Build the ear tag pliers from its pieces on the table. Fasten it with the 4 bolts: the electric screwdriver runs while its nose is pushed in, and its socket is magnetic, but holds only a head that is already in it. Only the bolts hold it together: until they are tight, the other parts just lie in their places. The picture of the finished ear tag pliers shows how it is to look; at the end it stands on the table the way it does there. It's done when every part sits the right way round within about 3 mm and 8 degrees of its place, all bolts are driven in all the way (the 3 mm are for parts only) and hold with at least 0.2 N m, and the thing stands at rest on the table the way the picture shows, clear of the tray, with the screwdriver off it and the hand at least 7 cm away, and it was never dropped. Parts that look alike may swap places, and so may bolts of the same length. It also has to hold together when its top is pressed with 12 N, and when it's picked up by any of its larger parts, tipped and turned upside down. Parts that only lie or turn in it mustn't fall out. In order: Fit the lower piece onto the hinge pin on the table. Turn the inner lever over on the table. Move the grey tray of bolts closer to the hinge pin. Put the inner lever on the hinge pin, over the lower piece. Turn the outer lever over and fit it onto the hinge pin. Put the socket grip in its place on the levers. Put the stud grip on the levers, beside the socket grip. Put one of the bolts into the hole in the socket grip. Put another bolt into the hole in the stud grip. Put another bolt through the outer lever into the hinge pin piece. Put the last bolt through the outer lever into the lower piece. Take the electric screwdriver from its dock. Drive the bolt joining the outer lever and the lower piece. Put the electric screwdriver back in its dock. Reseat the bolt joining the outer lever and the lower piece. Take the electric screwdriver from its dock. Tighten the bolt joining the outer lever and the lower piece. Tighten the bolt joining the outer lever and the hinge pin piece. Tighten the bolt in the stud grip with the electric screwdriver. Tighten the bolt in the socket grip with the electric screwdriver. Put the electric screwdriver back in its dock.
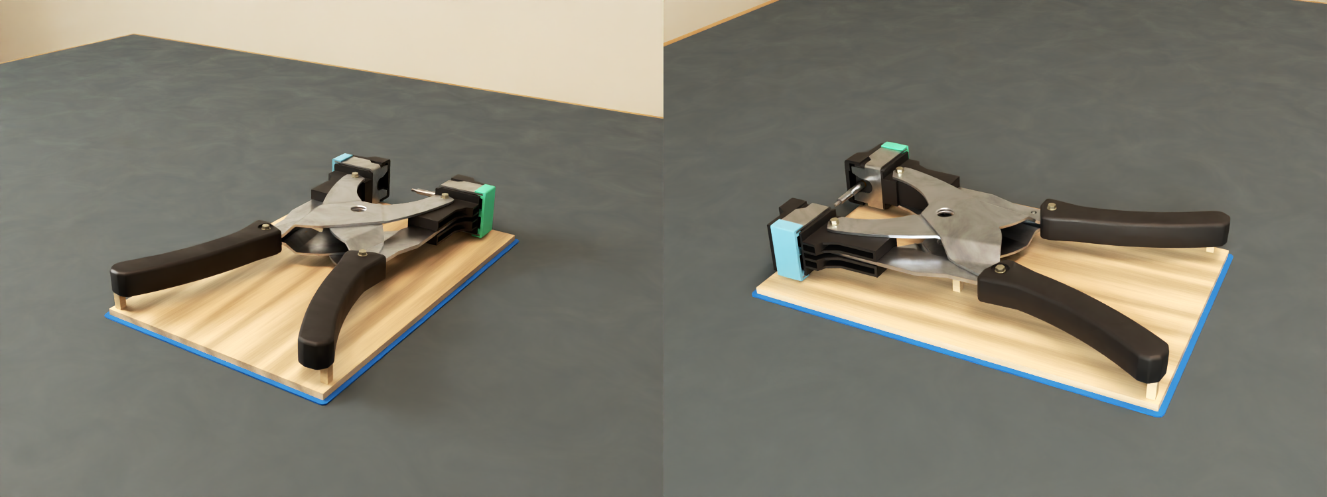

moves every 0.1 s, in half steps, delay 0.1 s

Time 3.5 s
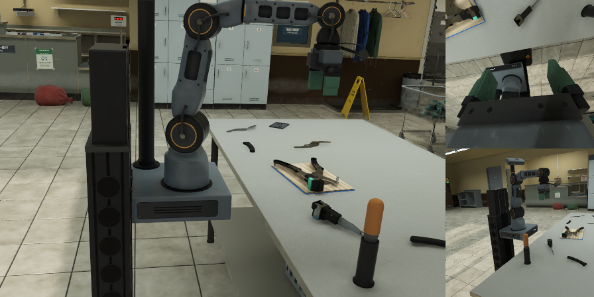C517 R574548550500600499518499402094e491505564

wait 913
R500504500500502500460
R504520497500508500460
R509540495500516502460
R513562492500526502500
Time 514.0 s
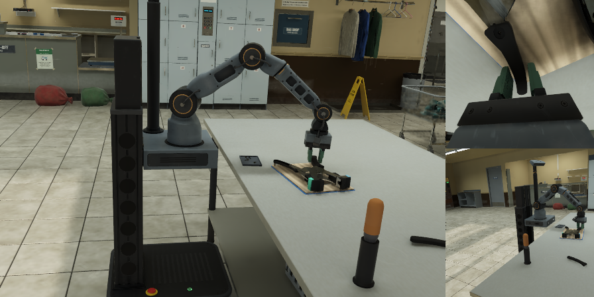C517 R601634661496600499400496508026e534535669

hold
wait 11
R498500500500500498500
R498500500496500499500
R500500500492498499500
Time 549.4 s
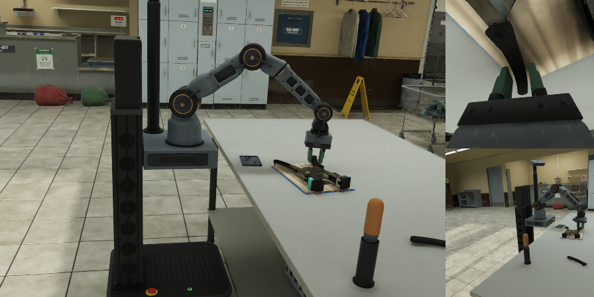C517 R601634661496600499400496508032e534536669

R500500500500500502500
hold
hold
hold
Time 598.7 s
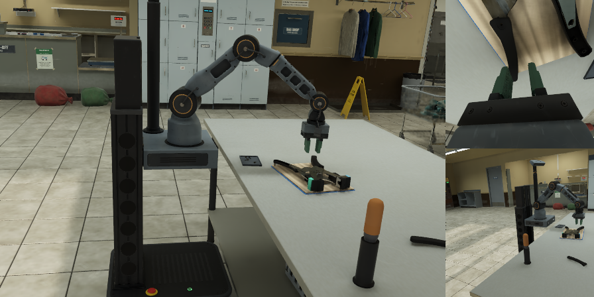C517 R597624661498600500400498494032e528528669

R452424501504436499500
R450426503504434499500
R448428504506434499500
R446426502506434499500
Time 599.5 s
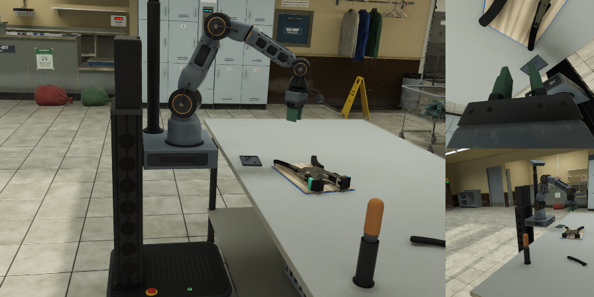C517 R575591661498600505450503413032e501510672

R456440501504446499500
R464452501504458501500
R476468502502472502500
R488486500500486500500
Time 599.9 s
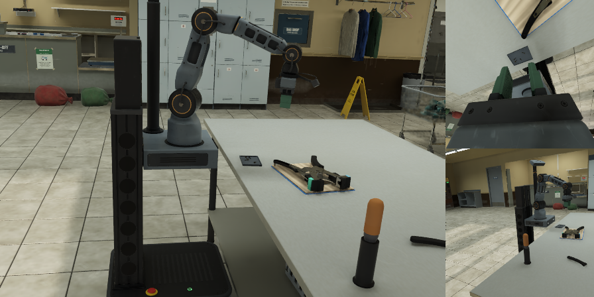C517 R566580661496600506483506402032e489506673

hold
R500500500
hold
hold
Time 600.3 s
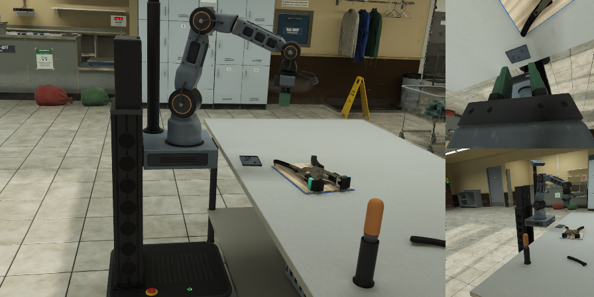C517 R565579661496600506487505401032e488506673

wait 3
R500500498 B499500497
R499500494 B497500492
R498498486500504500500 B495500484
R497498480500506500500 B492500477
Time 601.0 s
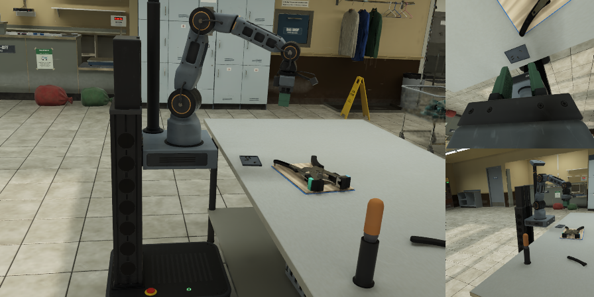C517 R564579659496600506485505401032e487506673

R496500476500506500500 B490500470
R494500475500506500500 B487500463
R494500475500506500500 B485501456
R493500477500506500500 B483501451
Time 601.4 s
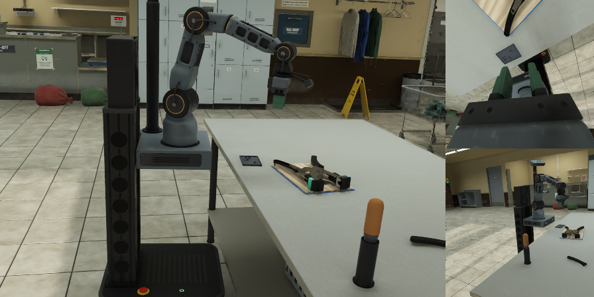C517 R558579646497600506474505404032e483506669

R493500477500506500500 B481501446
R493500481500506500500 B479501441
R491500481500506500500 B477501435
R491500481500506500500 B476502430
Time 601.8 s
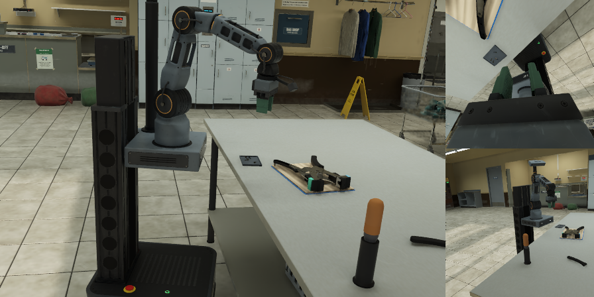C517 R540579623498600507453506412032e474506663

R491500483500504500500 B475502426
R490500485500504500500 B473502423
R492500489 B472502421
R491498491500504500500 B471502416
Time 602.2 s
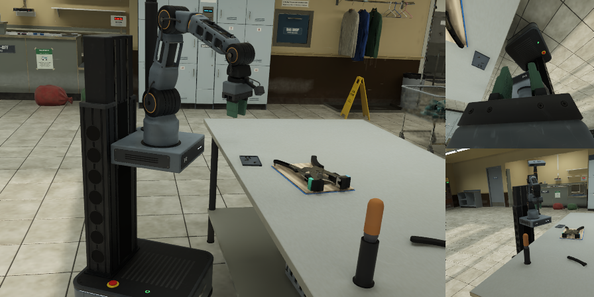C517 R514579602500600508432506427032e461506658

R493500491 B470503414
R491500493500502500500 B469503413
R493500495500502500500 B469503413
B470503414
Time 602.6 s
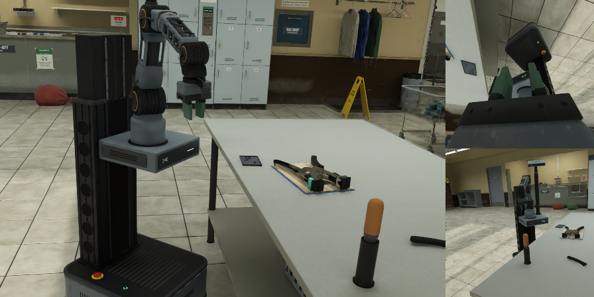C517 R480579588502600508415506447032e444506657

B470503414
R502500502 B470503415
B470503416
R504500501 B470503417
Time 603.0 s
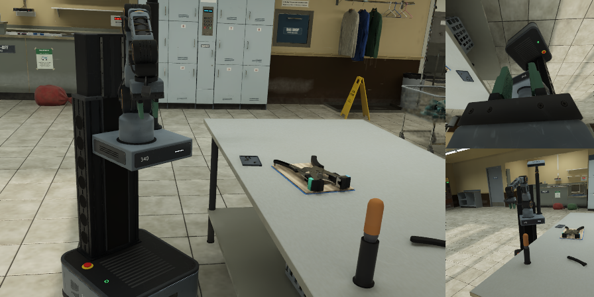C517 R445579584504600507404506471032e428506659

R504500501500498500500 B472503420
R509500503 B473502424
R512500502500496500500 B474502427
R512498502 B475502430
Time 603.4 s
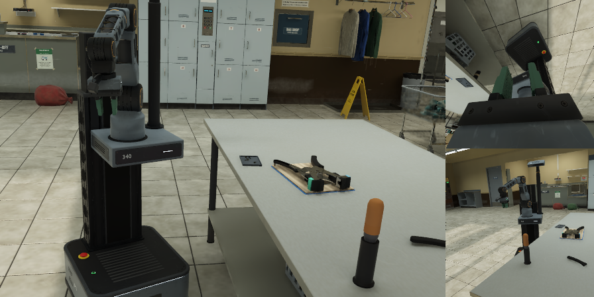C517 R414579589505600506400506493032e413506666

R512498500500498500500 B477502433
R514500500500496500500 B479502440
R518500501 B481502445
R520500499500494500500 B483502451
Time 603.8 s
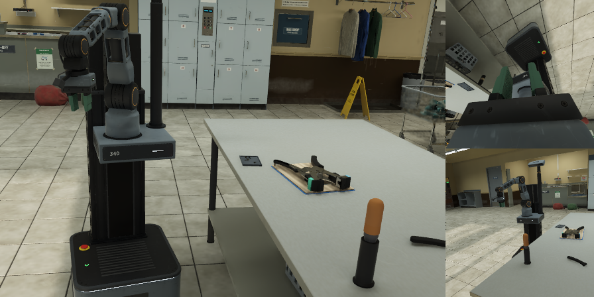C517 R392579598506600505401506509032e403506674

R522500497500494500500 B485502457
R522500497500494500500 B487501463
R524500498500494500500 B490501470
R524500496500494500500 B492501476
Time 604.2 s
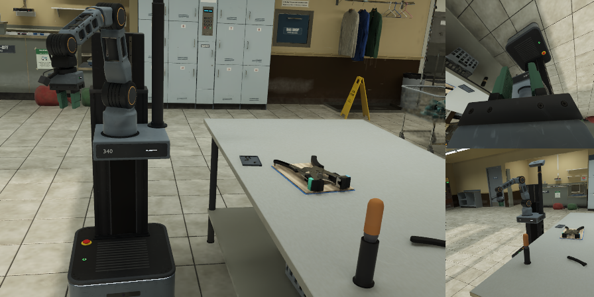C517 R383578604507600504402506517032e398506681

R524500496500494500500 B495501481
R522500497500494500500 B497501489
R524500496500494500500
R522500497500496500500
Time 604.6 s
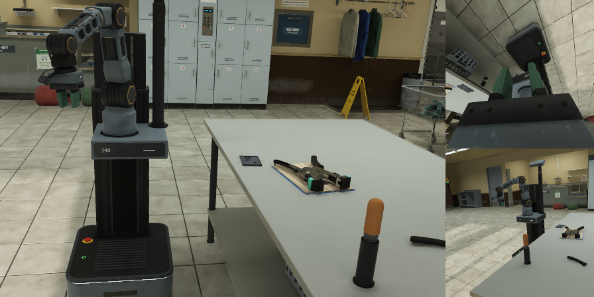C517 R382579607506600504402506517032e397506683

R518500497500496500500
hold
R504500499
hold
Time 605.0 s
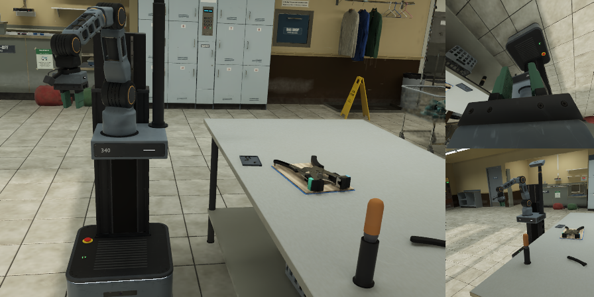C517 R385579606506600504401505514032e398506684

R502500500
hold
hold
hold
B500500500
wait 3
B504500500
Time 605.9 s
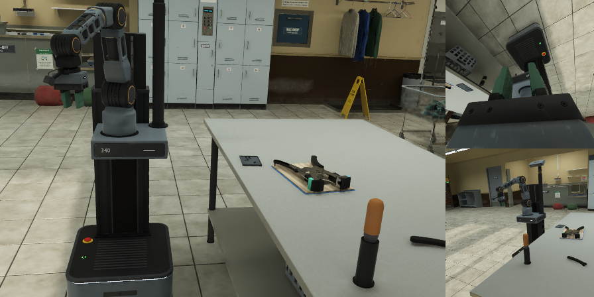C517 R385579606506600504401506515032e398506684

R502500500 B515500501
B531500501
R501502496 B544500498
R493502497 B548499495
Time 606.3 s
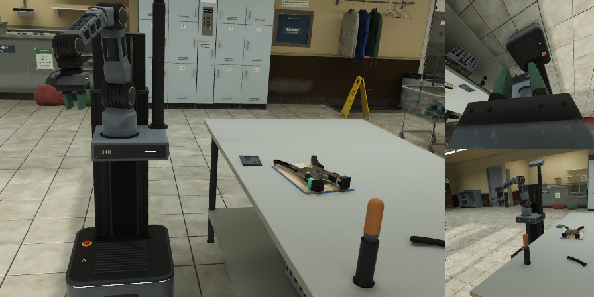C517 R389578598506600504401506513032e399506677

B544499496
R494498501500502500500 B533499497
R498498502 B517499497
R499498504 B509499497
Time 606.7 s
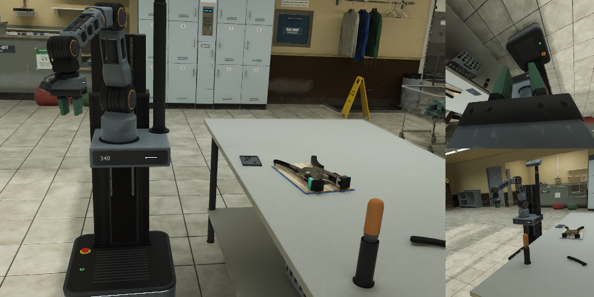C517 R391579581506600505401506513032e403506660

R501498504 B512499500
R505502495500498500500 B522499502
R507502495 B532499501
R502500500 B541499500
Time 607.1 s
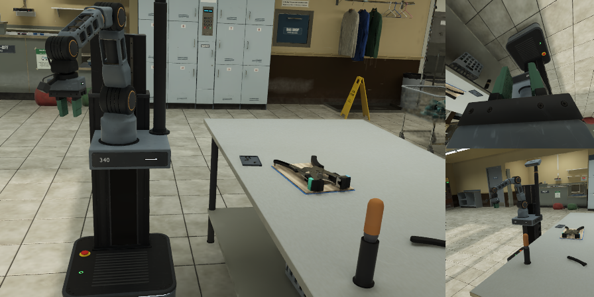C517 R393579575506600504401506513032e404506654

B549499500
B556499500
B562499501
B567499502
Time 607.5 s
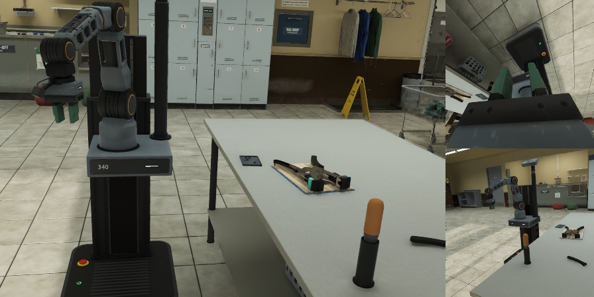C517 R396579554506600504401506513032e407506635

R502500498 B570499503
R504500499 B572499503
B571499503
R502500500500498500500 B570500503
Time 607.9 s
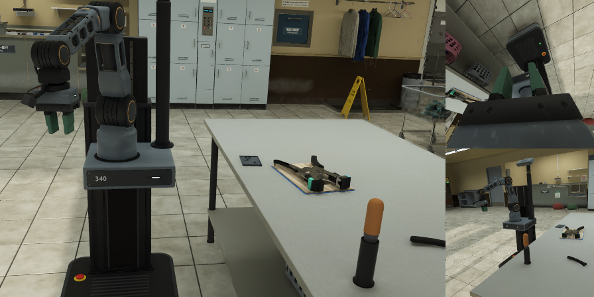C517 R402579525506600504401506513032e413506607

B567500503
B564500502
R498500502 B558500501
R498500502500502500500 B551500501
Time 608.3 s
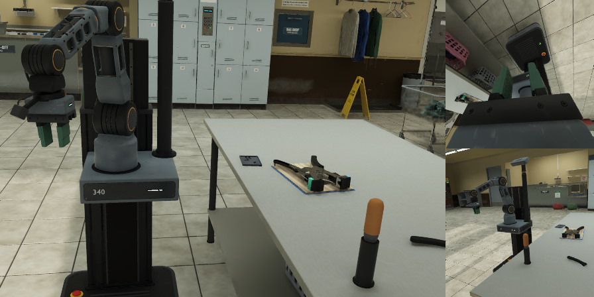C517 R408579501506600505401506512032e418506579

R498498502 B543500501
B534500501
B525500501
B515500500
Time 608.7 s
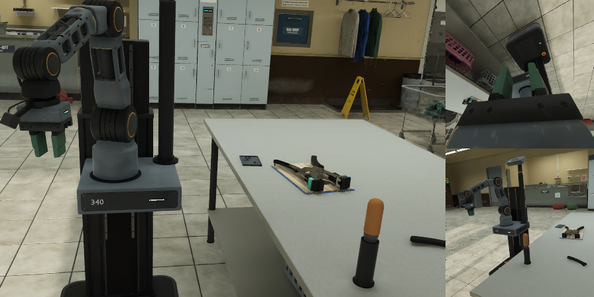C517 R411579482506600505401505512032e422506560

R498500502
hold
R496498503
hold
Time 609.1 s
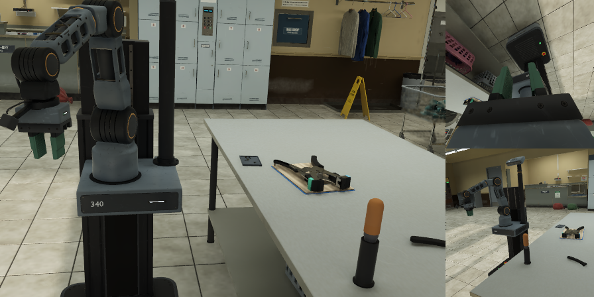C517 R412579479506600505401506512032e423506557

hold
hold
hold
R502500500
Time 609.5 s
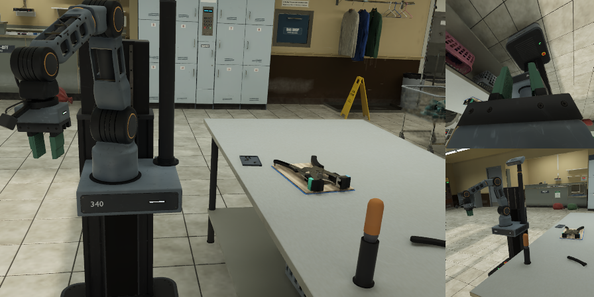C517 R412578479506600505401506512032e423506557

hold
hold
hold
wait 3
B503500500
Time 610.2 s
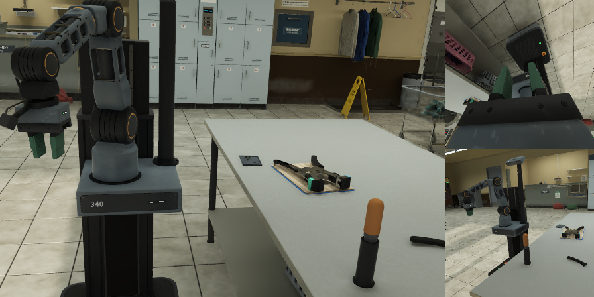C517 R412578479506600505401506512032e423506557

B512500500
B524500500
B528500501
B521500501
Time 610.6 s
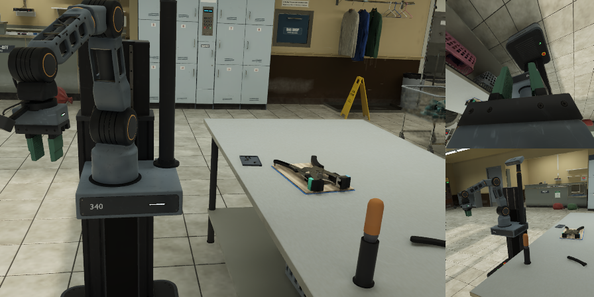C517 R413578473506600504401506512032e423506552

R500498502 B509500502
R505498503 B503500506
R510500501500498500500 B503500513
R518500497500494500500 B507500521
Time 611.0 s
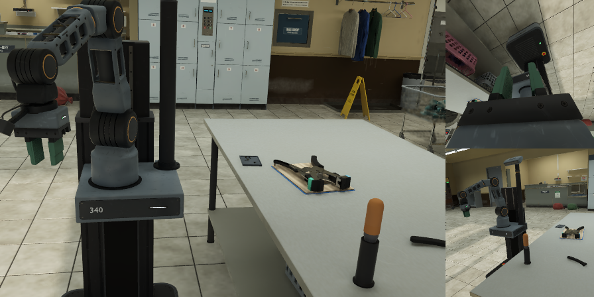C517 R415578469506600505401506511032e425506547

R524500498500492500500 B510500528
R526500498500494500500 B512500535
R524500500500494500500 B514501542
R524500500500494500500 B516501548
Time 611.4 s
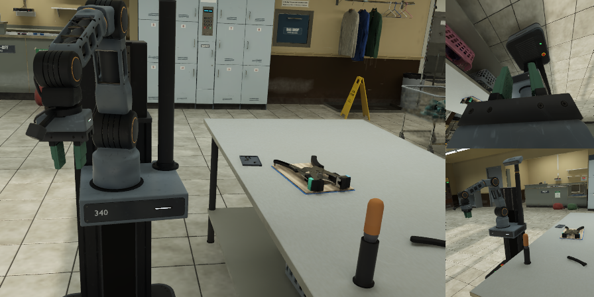C517 R431578464505600505400505498032e429506543

R522500501500494500500 B518501553
R520500501500494500500 B520501559
R519500503500494500500 B522501564
R519500505500494500500 B524502569
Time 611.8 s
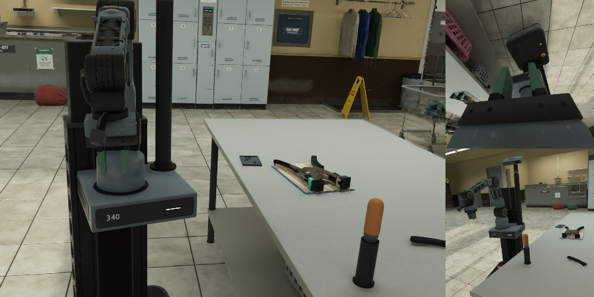C517 R455578460504600506403505478032e437506538

R519500505500494500500 B526502574
R517500506 B527502577
R513500504500496500500 B528502579
R511500504 B529502583
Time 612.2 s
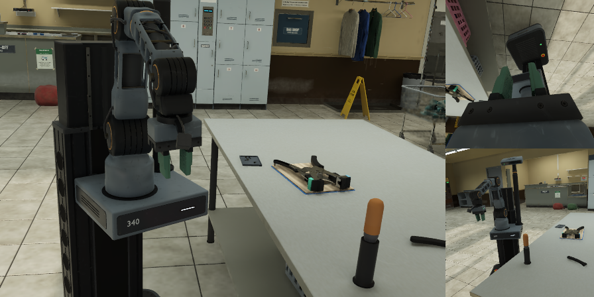C517 R486578461502600507411505454032e448506531

R511500506500498500500 B530503586
R509500507500498500500 B530503587
R505500505 B530503587
B530503586
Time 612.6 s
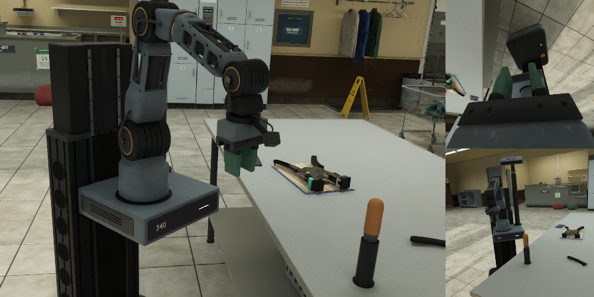C517 R515579468500600507425505435032e463506527

B530503587
B530503586
B530503585
R500500498 B530503583
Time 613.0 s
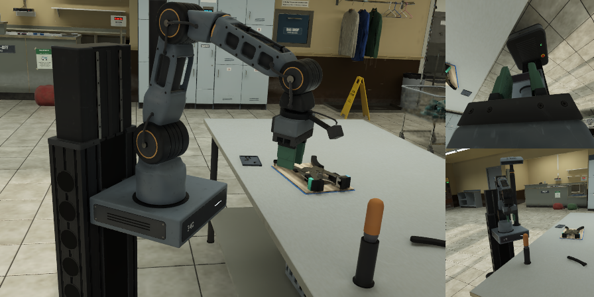C517 R547578485498600507446505416032e479506527

R497500496 B528503579
R497500492500502500500 B527502576
R495500491 B526502573
R497500490500504500500 B525502570
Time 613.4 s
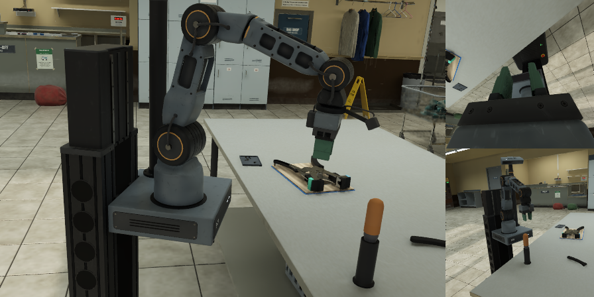C517 R567579502497600507464505407032e493506530

R497500490 B523502567
R497498490500504500500 B521502562
R496500486500504500500 B519502555
R495500482500504500500 B517502549
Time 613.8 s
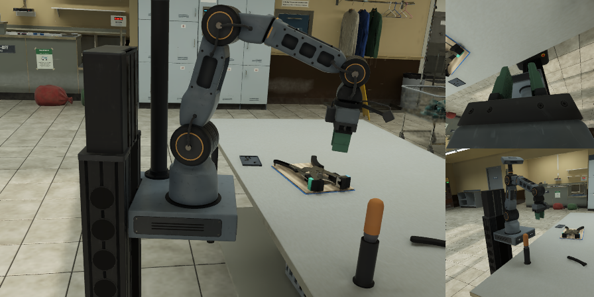C517 R581579520496600506481505402032e504506534

R497500480500506500500 B515502543
R497498478500506500500 B512501537
R497500478500506500500 B510501531
R497500478500506500500 B508501524
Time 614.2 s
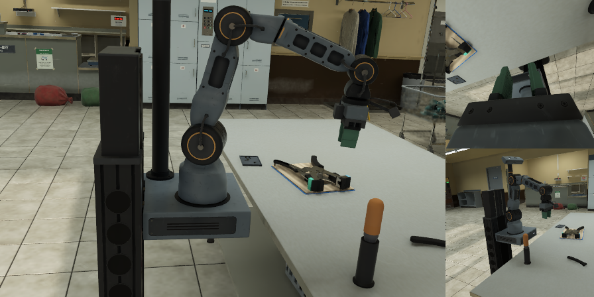C517 R590578531495600506491505401032e511506538

R499500478500506500500 B506501519
R499500478500506500500 B503501511
R496500476500506500500
R497500478500506500500
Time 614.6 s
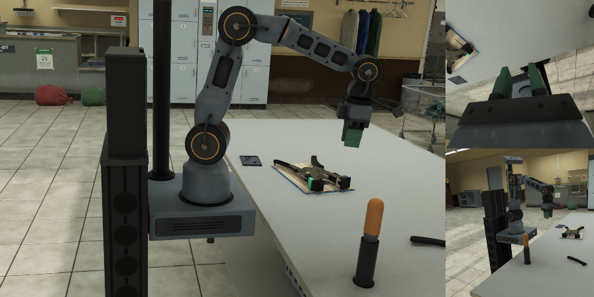C517 R592579531495600506490505401032e514506539

R500500484
R501500490500502500500
hold
R500500498
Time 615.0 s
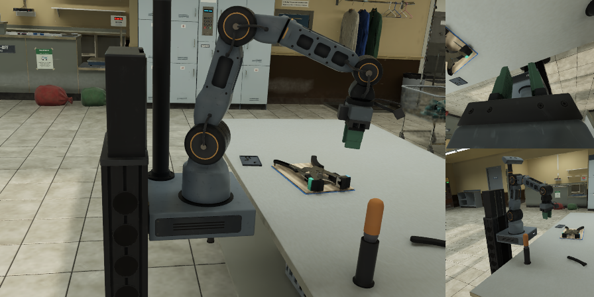C517 R591579528495600506488505401032e514506539

R500500498
hold
hold
hold
B500500500
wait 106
R502502500500500500510
R516514496
